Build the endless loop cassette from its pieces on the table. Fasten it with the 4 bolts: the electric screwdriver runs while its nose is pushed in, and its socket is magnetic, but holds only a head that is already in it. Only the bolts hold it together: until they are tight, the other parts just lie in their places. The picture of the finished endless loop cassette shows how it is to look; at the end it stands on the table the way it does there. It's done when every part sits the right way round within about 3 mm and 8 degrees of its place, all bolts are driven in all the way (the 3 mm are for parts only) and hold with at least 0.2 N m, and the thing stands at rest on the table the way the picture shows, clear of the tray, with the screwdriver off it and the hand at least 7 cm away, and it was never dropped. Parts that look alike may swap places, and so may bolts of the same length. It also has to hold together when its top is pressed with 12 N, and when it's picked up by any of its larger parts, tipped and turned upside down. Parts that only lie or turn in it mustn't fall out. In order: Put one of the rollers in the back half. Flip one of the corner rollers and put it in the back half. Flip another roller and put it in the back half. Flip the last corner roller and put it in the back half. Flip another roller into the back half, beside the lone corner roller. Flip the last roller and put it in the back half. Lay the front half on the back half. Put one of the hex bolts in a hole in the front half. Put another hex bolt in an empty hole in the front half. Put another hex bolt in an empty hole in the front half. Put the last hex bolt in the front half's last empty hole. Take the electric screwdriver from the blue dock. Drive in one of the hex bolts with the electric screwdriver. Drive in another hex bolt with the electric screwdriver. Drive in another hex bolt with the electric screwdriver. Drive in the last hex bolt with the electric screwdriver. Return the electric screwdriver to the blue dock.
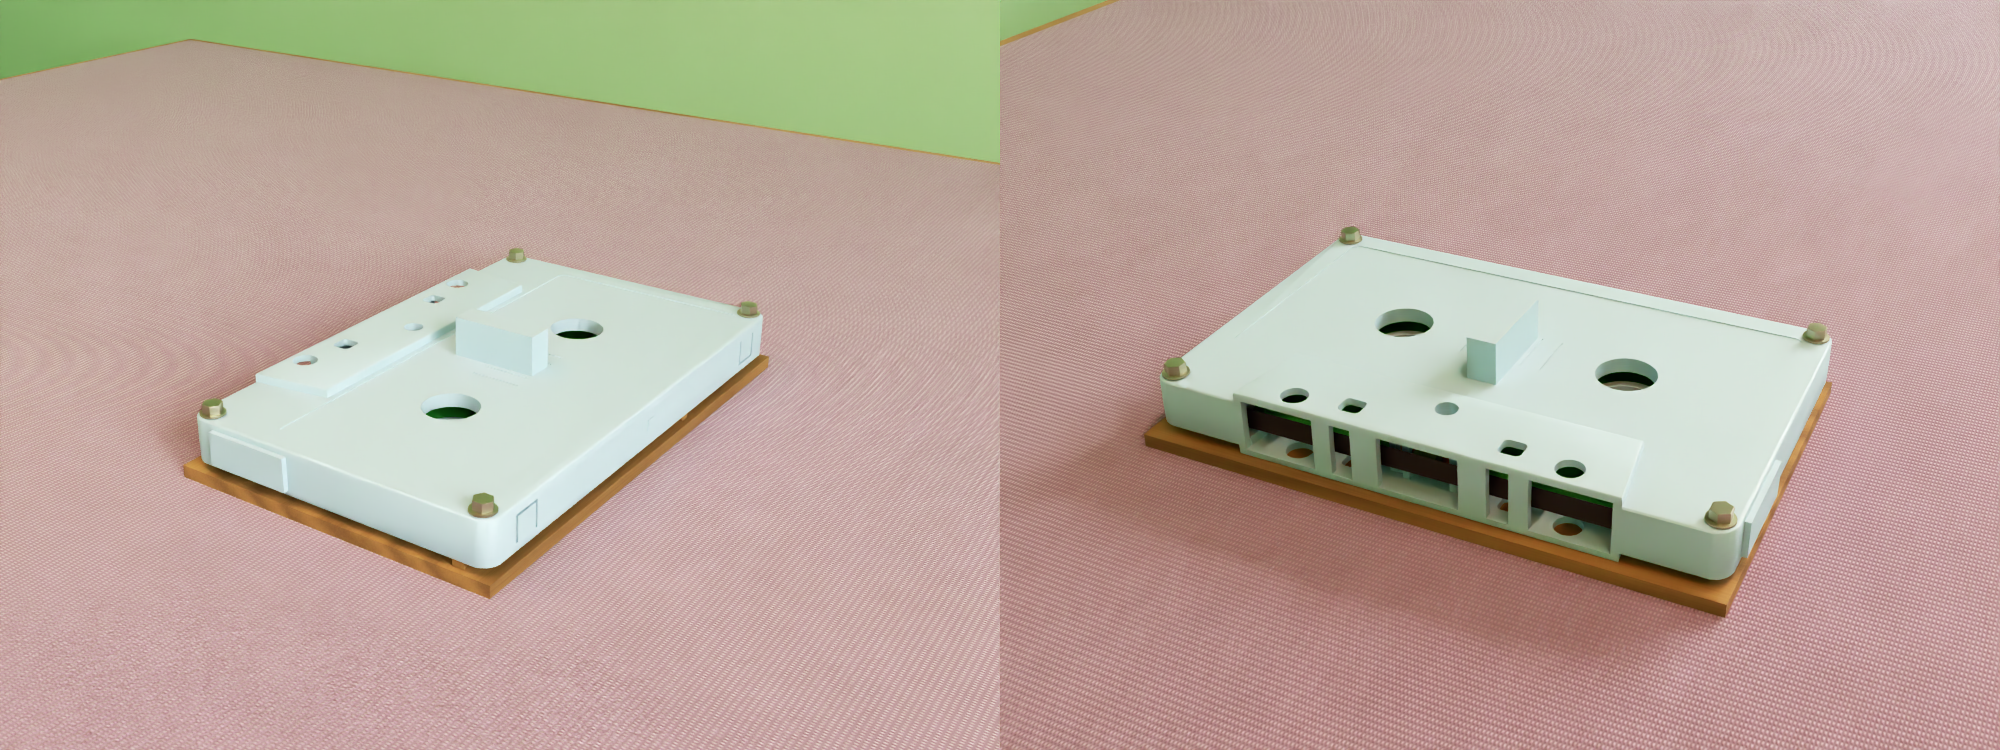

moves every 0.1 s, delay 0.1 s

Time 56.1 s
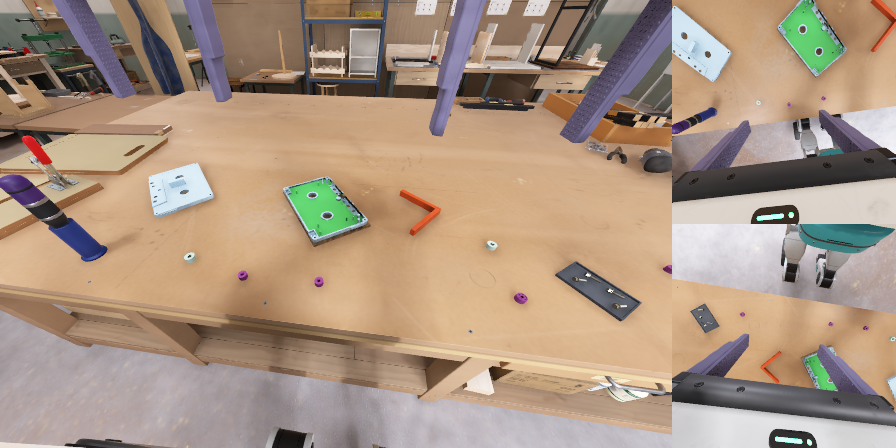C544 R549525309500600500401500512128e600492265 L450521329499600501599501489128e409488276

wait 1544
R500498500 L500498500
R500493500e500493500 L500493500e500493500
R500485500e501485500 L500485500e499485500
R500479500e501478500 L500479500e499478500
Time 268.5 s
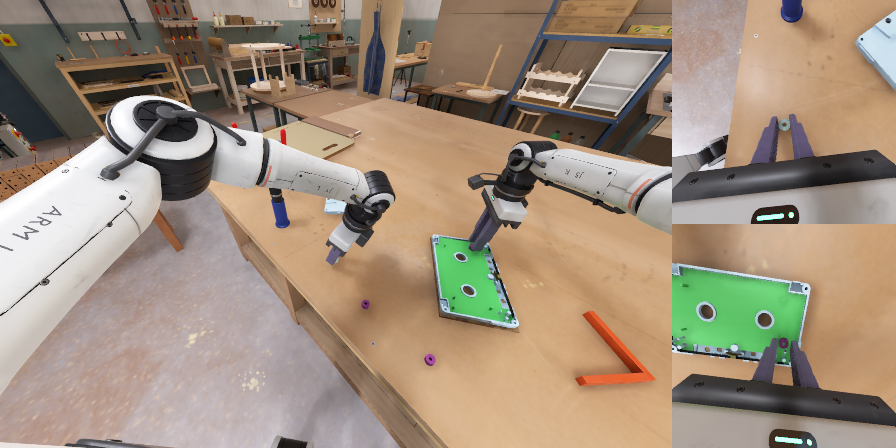C544 R602621355500600500521500598023e604538281 L501623344470594518552500585021e459528304

hold
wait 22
R500497500 L500498499499499499500
R499490499501499502500 L501490498498498498500
R494483496502498506504 L503482497495496497500
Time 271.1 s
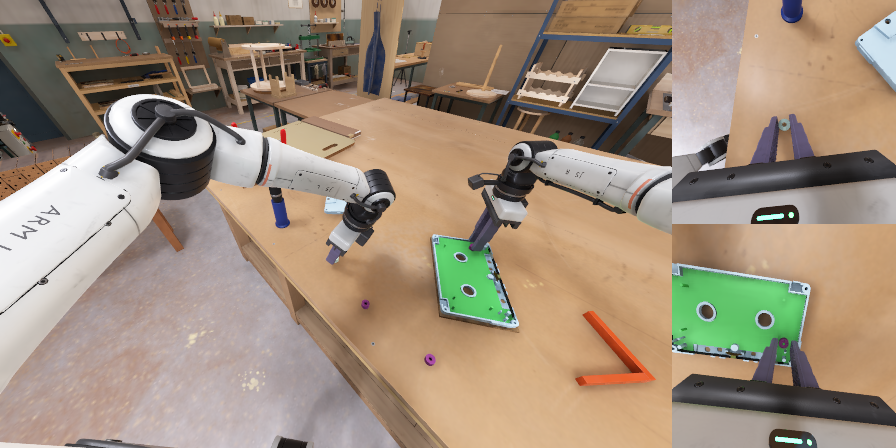C544 R602620355500600500521500598023e605537280 L501622344471594517551500586021e458527304

R485478489505497514500 L508478492489491493500
R477475484507495520500e539489468 L511478487484486489500
R472476481508494523500 L512481485483485488500
R469479479509494525500 L512486487485486489500
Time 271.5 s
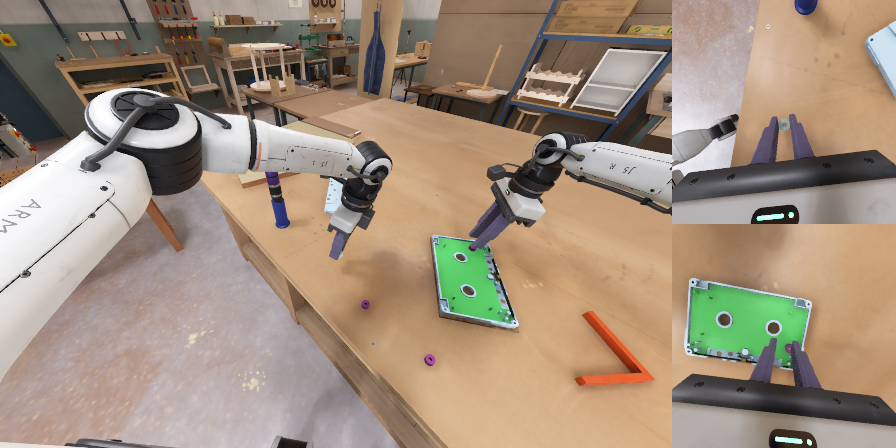C544 R596613351481598506516497599027e616535272 L504615340479598500540509591021e455527305

R469483479508494525500 L510492489487489491500
R470482479508494525500 L508493492490491493500
R470483478508494525500 L506495494492493495500
R471484478509495526504 L506495493492493495500
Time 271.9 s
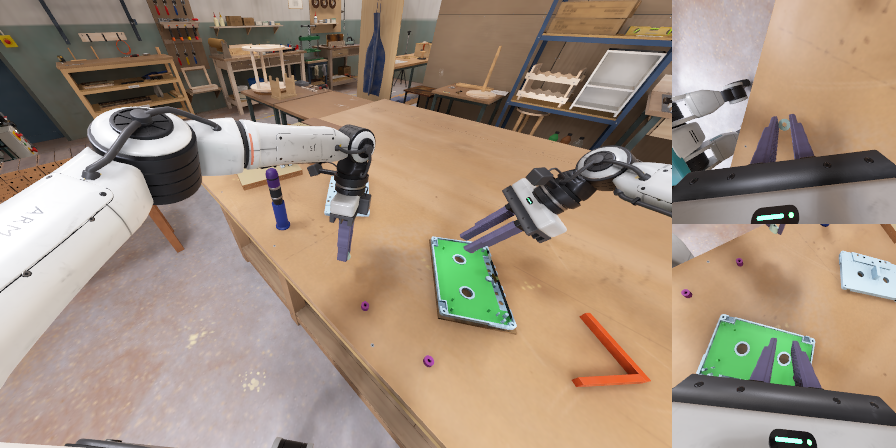C544 R583605342447584515510489599027e629539257 L509611335495598478526522594021e453530306

R472485478509495526500 L509493491490491493500
R473485477508494525500 L511491489487488490500
R473485477508494525500 L513489488484486488500
R473486477509494525500 L515488487483484488500
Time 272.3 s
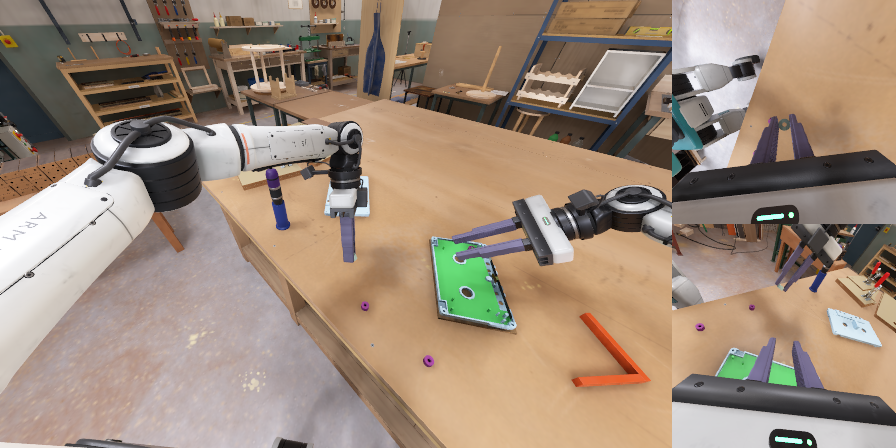C544 R571598332419556518508480598031e635547246 L513608332510593464516534593021e450534306

R473487476509494524500 L516488487482484488500
R473487477508494524500e500517494 L516488488482484487500
R471488480508494522500 L515488488482484487500
R471490486507496519500 L515488489483485487500
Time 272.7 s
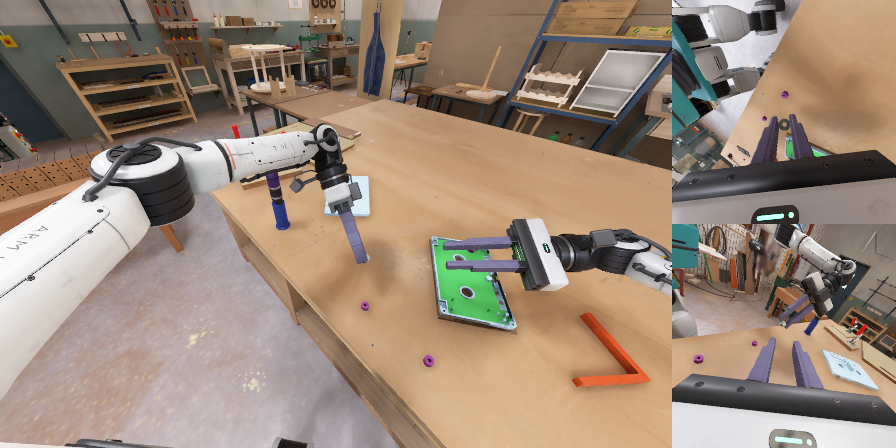C544 R559592321403521516509470595031e636554240 L520602326537576447503556583021e444541307

R477494491504497512500 L513489491485487489500
R485498496502498506500 L510492494488489492500
L508494495491492493500
R498501500 L507495495492493494500
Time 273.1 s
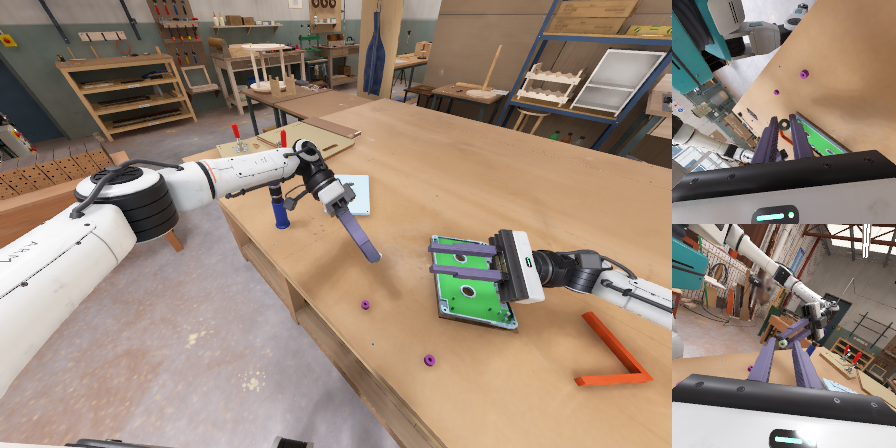C544 R549588317401500512511465593031e634560241 L526596322561554442498574567021e434549305

L508495496491492494500
L510493495489491492500
R500500500 L515491492486488490500
L519489492484485488500e480521491
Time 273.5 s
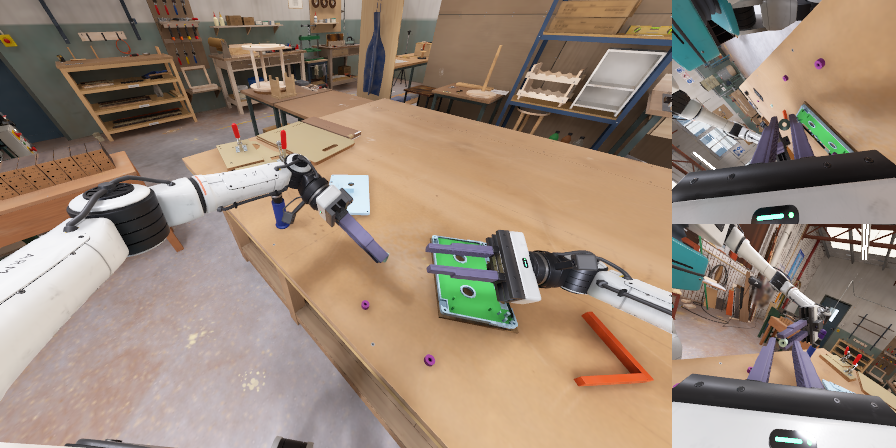C544 R549588317401500512511465593031e634560242 L530593320574538444499584555021e428556303

L523489492484485488500
L525492493486487490500
L522495495491492494500
L516497498496496497500
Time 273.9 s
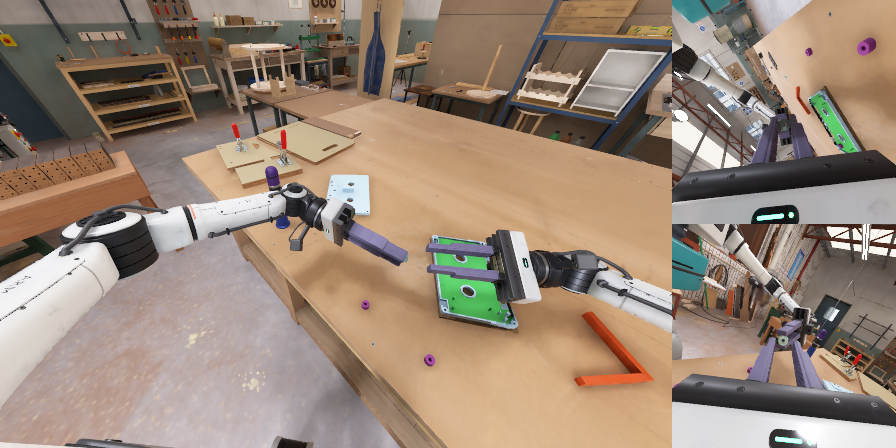C544 R549588317401501512511465593031e634560242 L539590317587516454503593537021e424563300

L508499499
hold
hold
hold
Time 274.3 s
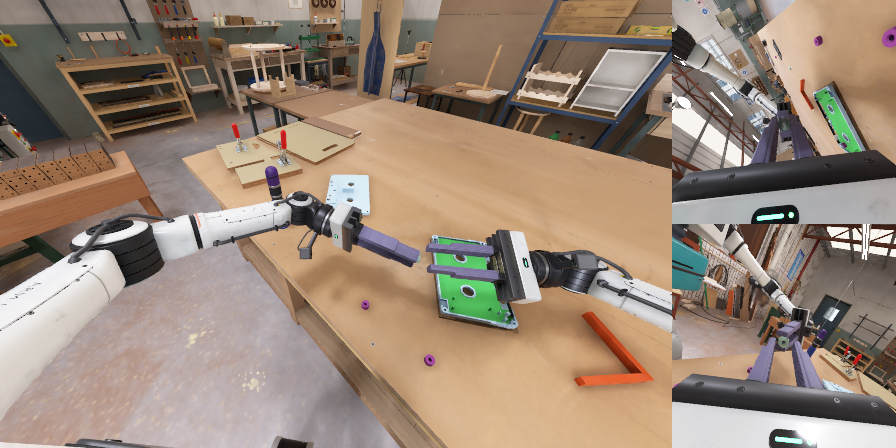C544 R549588317401501512511465593031e634560242 L543589316589512456504594534021e425565299

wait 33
R499500500
R493501501
R488501502
R487501502
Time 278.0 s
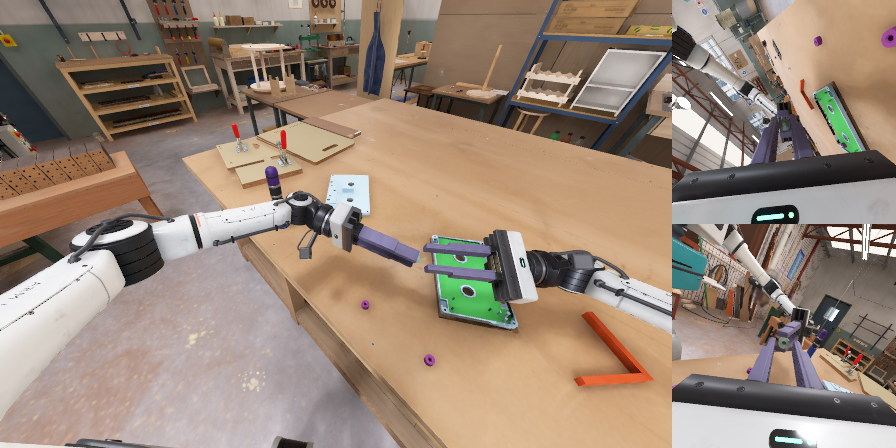C544 R546588317401501512511465593031e633561242 L543589316589512456504594534021e425565299

R490500501
R495500501
hold
R500500500
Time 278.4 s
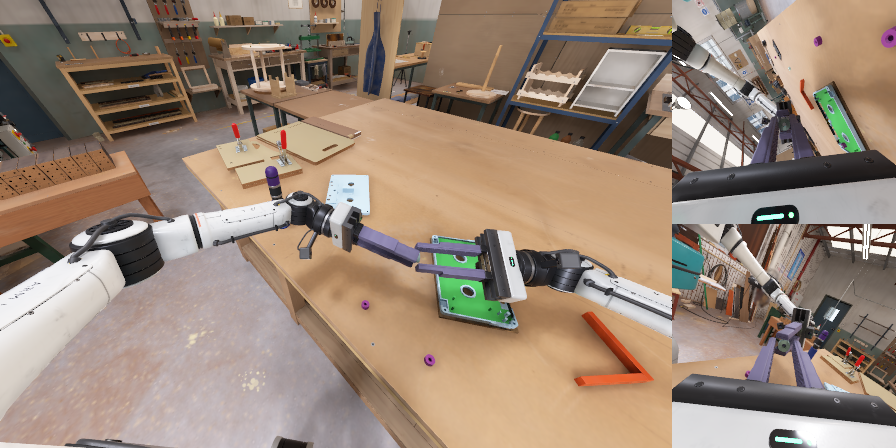C544 R544588318401501512511465593031e633561243 L543589316589512456504594534021e425565299

R500500500500500500484
R500500500
hold
hold
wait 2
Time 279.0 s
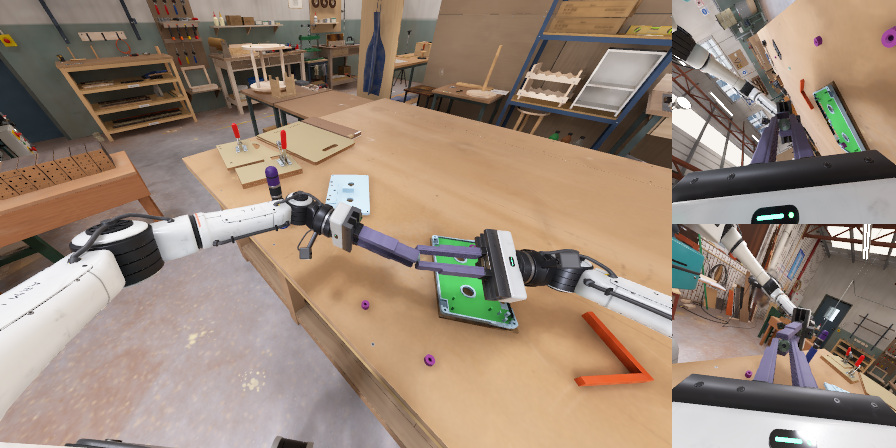C544 R544588318401501512511465593021e633561243 L543589316589512456504594534021e425565299

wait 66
L500500500500500500515
L500500500500500500511
hold
hold
hold
hold
R501500500 L499500500
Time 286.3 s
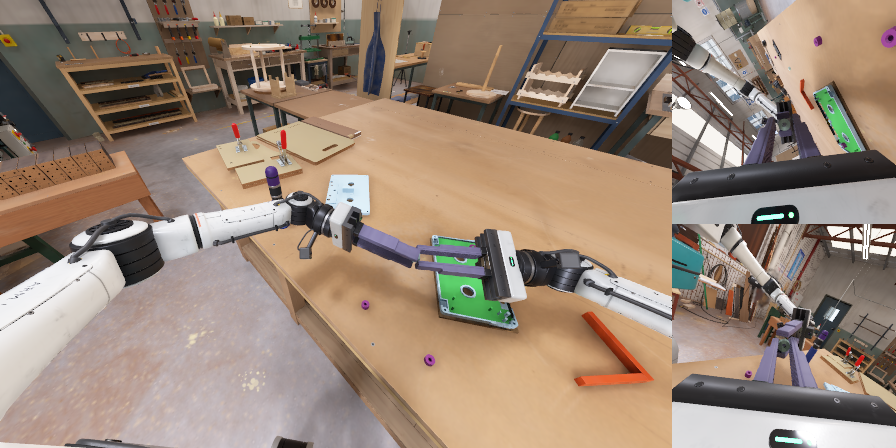C544 R544588318401501512511465593021e633561243 L543589316589512456504594534032e425565299

R508501500499501499500 L493500501500500501500
R516502500497502496500 L485501503499501503500
R527504506494505491500 L473505508497502510500
R534508514490508485500 L463509512496503517500
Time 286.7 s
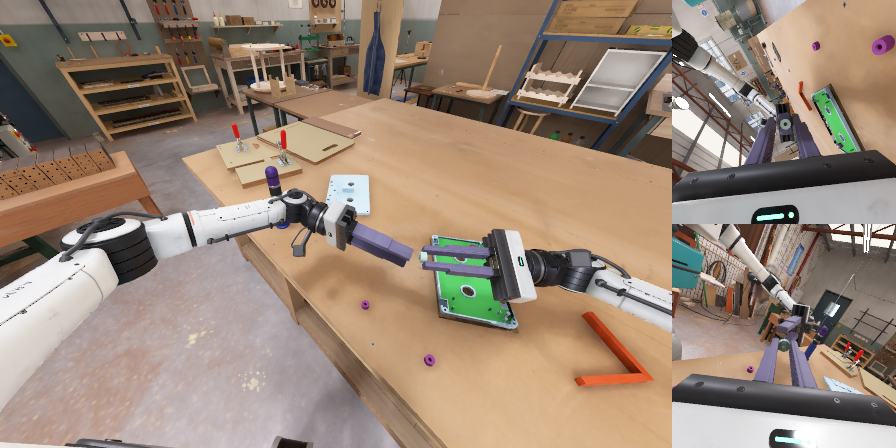C544 R550589319402508515512469594021e635558240 L537590318588517455498595532032e422562299

R535509519487510482500 L460511513495505521500
R532510520487510481500 L463513512495506523500
R531511521487511480500e503477502 L467514512495505524500
R532511521487511480500 L470514510495504525500
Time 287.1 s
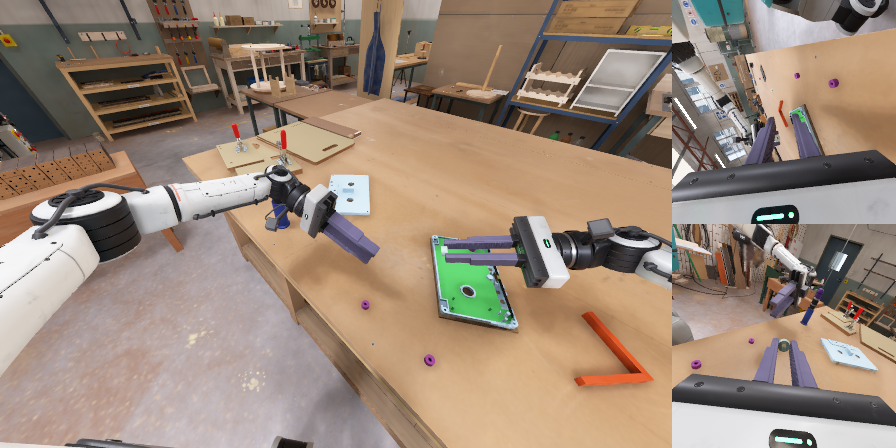C544 R563593326409535524518482597021e637551238 L522595323577538448472592526032e421553301

R532511520487511481500 L475514507496502525500
R531512520487511481500 L481514505497501526503
R532513520487511480500 L488515500499499526500
R532514519486511480500 L494516495501497525500
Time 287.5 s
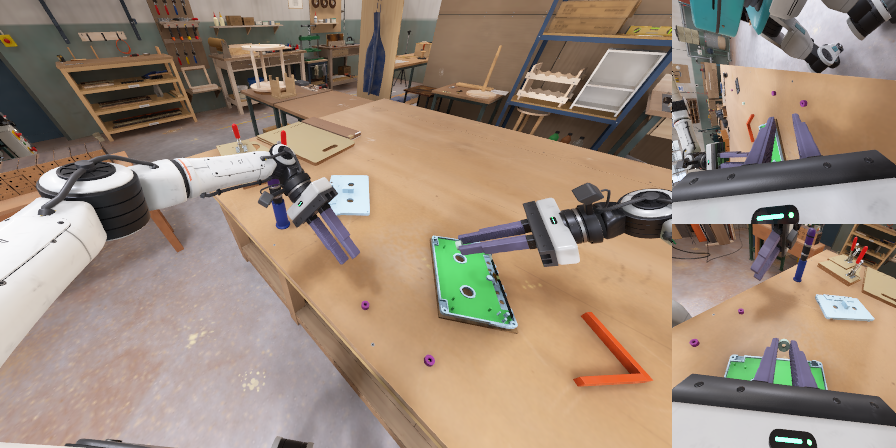C544 R577599335428564528531493595021e636543242 L512601326557560444440577521032e428545304

R531514519486511480500 L500515491502495524496e513476502
R531514519487511480500 L506514489503493524500
R531516519487511480500 L512514485505492524500
R532519518487511480500 L515515482506492523500
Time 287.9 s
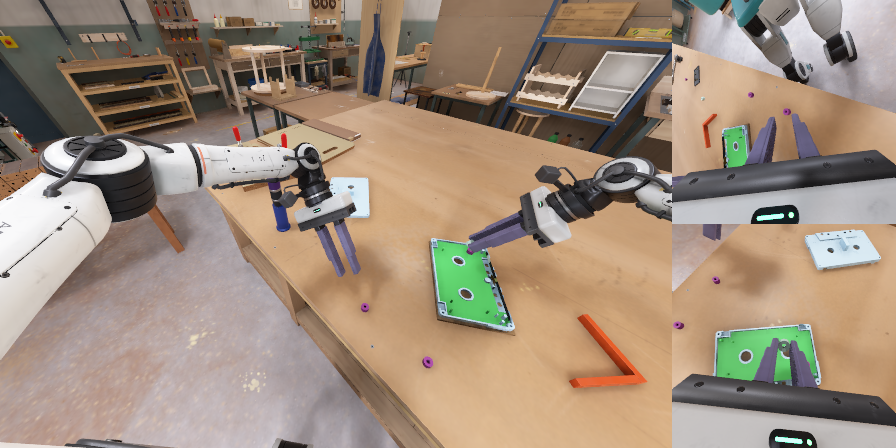C544 R593609345459589520547501588021e629537257 L513611320533581451412545516030e437535306

R533518518487510480500 L515514483507492523500e533476497
R532518517487510481500e464499539 L515515483507491522500
R529518515488510482500 L514518484506491521500
R524516513490509483500 L511519486505493518503
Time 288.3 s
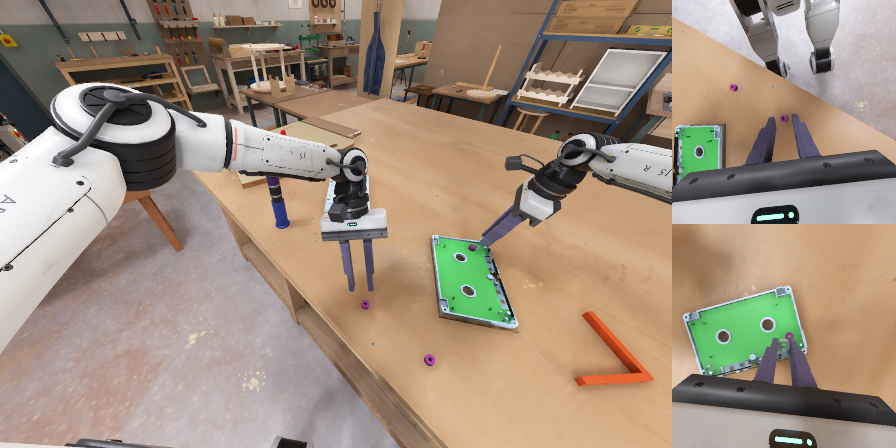C544 R605612352485598508559503581021e618533270 L519614314512591461402516508030e448525305

R515517507493506488500 L507518490504496511500
R507515503496503494500 L503514496502498505500
R502509501498501497500 L500508499501499502500
L500502499500500501503
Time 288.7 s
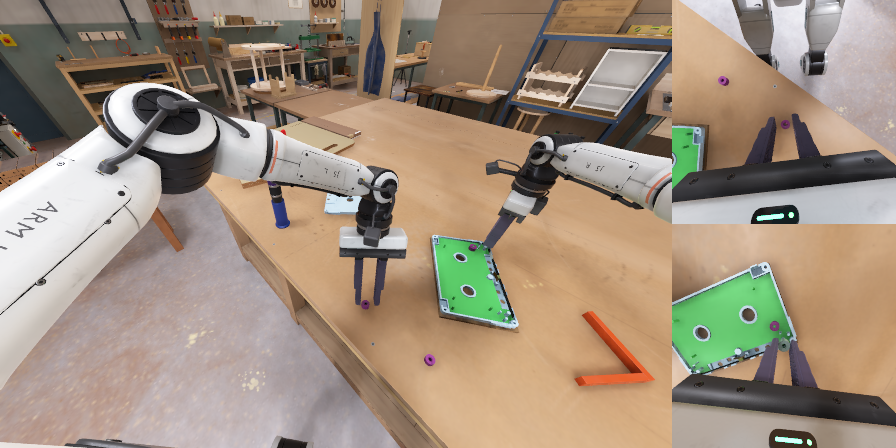C544 R611618355500600499566501575021e605537281 L522621311500594466400501502030e461525304

L500500500500500500503
L501500500500500499503
L500500500500500500496
L500500500500500500500
